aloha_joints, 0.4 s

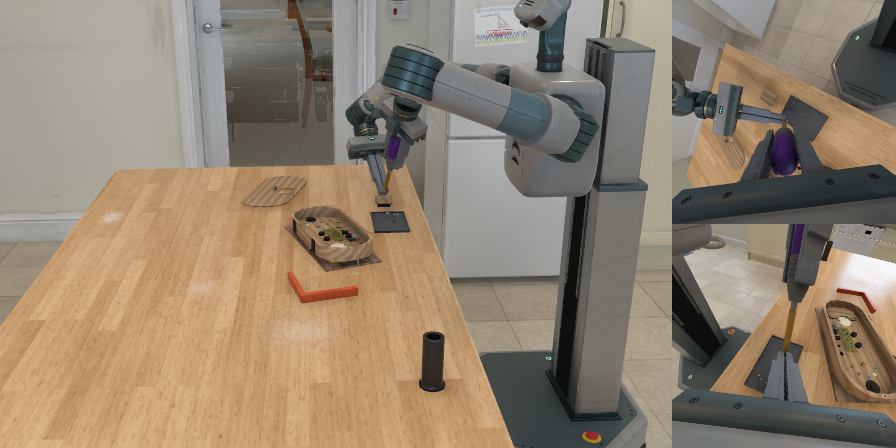R joints 88 61 -101 122 -55 50 -63, 447 -142 849, -19 72 -67, 97 26 0, 2. L joints 115 24 -103 132 -92 46 -31, 426 -69 958, 11 -50 -86, -57 68 -47, 34. Torso joints 587. Base. Camera 646 1947 1562, -3 -93 -36, -100 4 -1
[2.012, 0.421, -1.793, 2.312, -1.600, 0.809, -0.540, 0.27, 1.542, 1.069, -1.767, 2.123, -0.966, 0.870, -1.106, 0.02, 0.587, 0.000, 0.000, 0.000]

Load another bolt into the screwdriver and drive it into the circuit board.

[2.001, 0.410, -1.799, 2.308, -1.617, 0.808, -0.529, 0.19, 1.541, 1.070, -1.763, 2.124, -0.959, 0.868, -1.110, 0.02, 0.587, 0.000, 0.000, 0.000]
